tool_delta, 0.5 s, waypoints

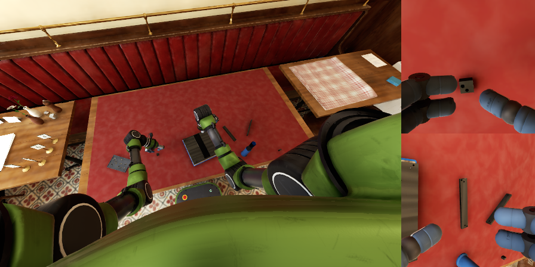R 80 779 454, 50 76 41, 59 -65 48, 47, tips 0 -32 130, 12 31 131, -12 32 131. L -322 929 324, 0 100 0, 100 0 8, 20, tips 0 19 130, 12 -18 130, -12 -18 130. Base. Camera 1737, 0 90 44, 100 0 0

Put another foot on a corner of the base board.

R500500500500500500501t500500500i500500500m500499500 L488500545499501499501t500500500i500500500m500500500 B500500500
